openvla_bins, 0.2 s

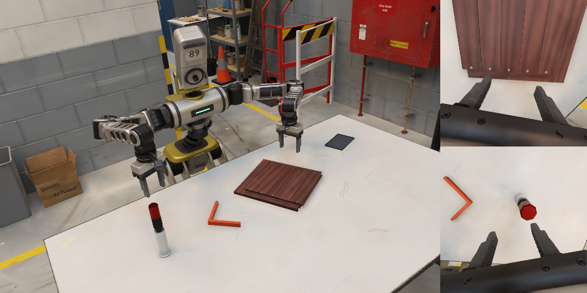R -226 144 1263, 11 87 48, -64 43 -63, 60. L 317 3 1665, 11 87 49, -74 -25 62, 76. Base. Camera 982, -11 -87 -49

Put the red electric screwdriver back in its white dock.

131 113 147 128 128 128 138 128 128 128 128 128 128 176 128 128 128
